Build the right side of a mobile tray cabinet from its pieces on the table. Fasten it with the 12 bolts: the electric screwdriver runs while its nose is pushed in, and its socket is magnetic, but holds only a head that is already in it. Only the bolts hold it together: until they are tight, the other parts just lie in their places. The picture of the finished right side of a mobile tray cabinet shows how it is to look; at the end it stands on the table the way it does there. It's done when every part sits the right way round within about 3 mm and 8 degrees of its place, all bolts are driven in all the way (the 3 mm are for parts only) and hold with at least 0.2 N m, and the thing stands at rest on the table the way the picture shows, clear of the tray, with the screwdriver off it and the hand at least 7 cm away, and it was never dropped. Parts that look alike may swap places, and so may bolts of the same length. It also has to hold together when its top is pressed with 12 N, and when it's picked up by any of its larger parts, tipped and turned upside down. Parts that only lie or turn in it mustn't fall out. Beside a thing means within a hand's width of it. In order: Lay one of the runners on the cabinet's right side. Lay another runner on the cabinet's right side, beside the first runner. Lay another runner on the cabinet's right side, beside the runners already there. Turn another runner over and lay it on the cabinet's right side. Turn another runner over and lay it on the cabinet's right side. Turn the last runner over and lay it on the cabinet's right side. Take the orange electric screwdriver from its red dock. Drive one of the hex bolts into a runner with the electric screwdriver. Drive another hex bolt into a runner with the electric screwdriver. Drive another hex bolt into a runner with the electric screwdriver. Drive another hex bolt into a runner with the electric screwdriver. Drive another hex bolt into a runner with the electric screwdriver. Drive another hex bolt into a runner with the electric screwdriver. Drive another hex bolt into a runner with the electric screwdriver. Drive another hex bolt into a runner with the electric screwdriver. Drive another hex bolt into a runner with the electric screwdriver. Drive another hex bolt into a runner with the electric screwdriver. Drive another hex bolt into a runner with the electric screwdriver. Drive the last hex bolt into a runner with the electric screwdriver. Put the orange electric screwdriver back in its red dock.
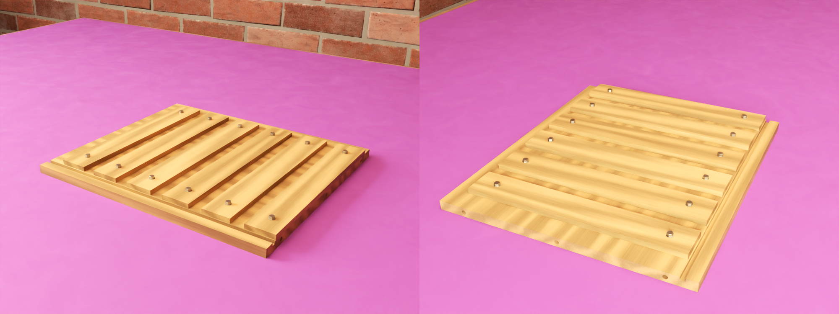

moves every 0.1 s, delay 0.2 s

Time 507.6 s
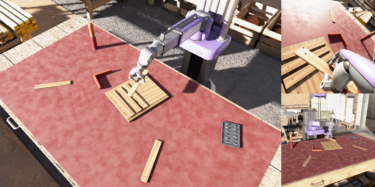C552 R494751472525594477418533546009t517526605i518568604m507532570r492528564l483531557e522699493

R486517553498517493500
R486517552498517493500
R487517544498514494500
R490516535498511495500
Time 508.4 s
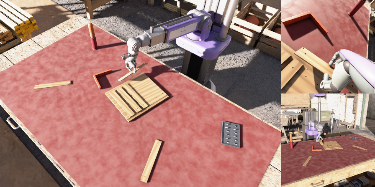C552 R485765507528587459449550570009t517526605i518568604m507532570r492528564l483531557e508710525

R501499501500500500500
hold
hold
R500499500
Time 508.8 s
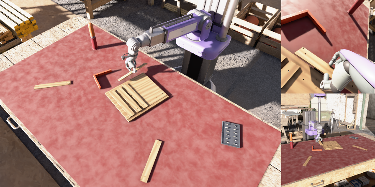C552 R485766508528587459450550571009t517526605i518568604m507532570r492528564l483531557e508710526

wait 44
Rt499506498
hold
hold
Rt500506498
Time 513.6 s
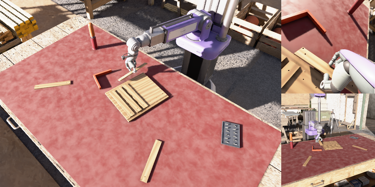C552 R485766508528587459450549571009t517526605i518568604m507532570r492528564l483531557e508710526

hold
R502500500
R504500499500499500500
R506499499t501506498
R506499499500498500500
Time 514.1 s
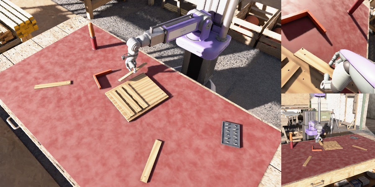C552 R485766508528587459450549571009t516526605i518568604m507532570r492528564l483531557e508710526

R506499499
R505500498
R503502498498499498500
R502505499495499497500
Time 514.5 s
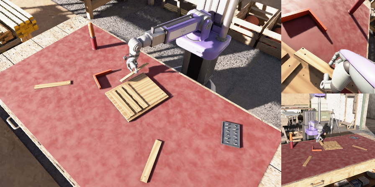C552 R487766507529587460448549570009t517526605i518568604m507532570r492528564l483531557e510710525

R501509499495500496500i501494498
R502511499
R501512499498500499500
R501511499
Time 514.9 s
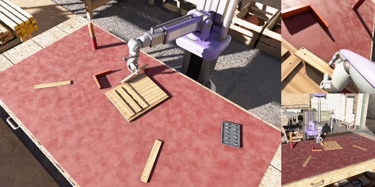C552 R488769506533584456450555567009t517526605i518568604m507532570r492528564l483531557e509712527

R500508499t500505498
R500505499t500504498i501496498
R502501499t500502499i500498499r500500499
R503498498t500499500i500501500r500500501
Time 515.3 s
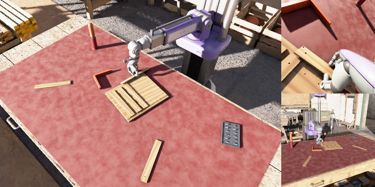C552 R489773505533583455450556566009t517526605i518568604m507532570r492528564l483531557e509716527

R504497497r499500500
R503498496t500498500i500501500r500500499
R503499496i500502500r500500499
R503500495t499497500i499503500
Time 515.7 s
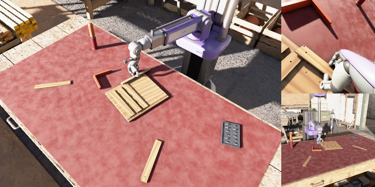C552 R490772504533583455450556566011t517525605i518569604m507532570r492528565l483531557e510716526

R503500496i499504500
R503499498t501503499i500500501m500504516r499503513l499501513
R502499500501500500500t501503498i500499500l499502514
R501500500502500501500t501506498i501494499m500503509r499502507l500501508
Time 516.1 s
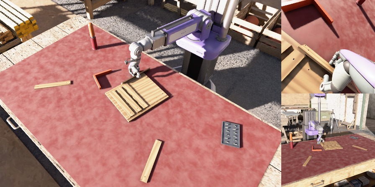C552 R491773502533583455450556566015t516523605i517573605m507532574r492529568l483530560e511716524

R500502501503500503500t501509497i502490496m500499497r500499497l501500498
R500502502505500504500t501510497i502489495
R499501503509500506500t501506498i501492497m500498496r500499496l502500496
R498499503512500509500t500494501i499504503m499503507r500501503l500501505
